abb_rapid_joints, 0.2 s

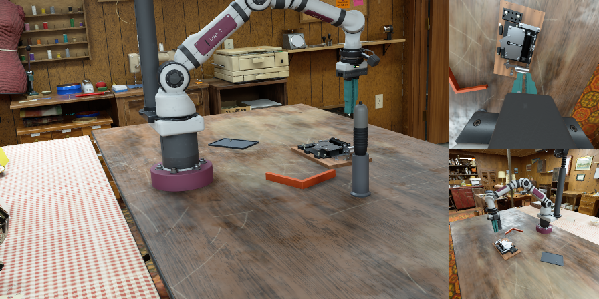R joints 8 46 68 -16 79 -131, 502 -45 150, 1 10 -99, 99 14 3, 6. Camera -315 -1402 450, 29 92 -25, 95 -32 -7
MoveAbsJ [8.0,45.8,68.1,-15.7,78.6,-130.9], vmax, fine, tool0;
g_MoveTo 6.4;

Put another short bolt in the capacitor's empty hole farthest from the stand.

MoveAbsJ [11.9,53.6,62.2,-12.2,77.8,-135.0], vmax, fine, tool0;
